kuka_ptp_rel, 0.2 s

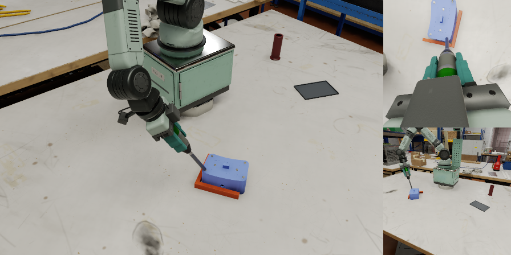R joints 69 40 21 112 18 44 -118, 322 -284 188, 21 44 -87, 81 -58 -10, 34. Camera 874 -688 816, -59 48 -65, 63 78 0

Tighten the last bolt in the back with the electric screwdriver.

PTP_REL {A1 -0.45, A2 -0.65, A3 -0.20, A4 -0.31, A5 -0.13, A6 0.67, A7 0.57}
GRIP(0.0)
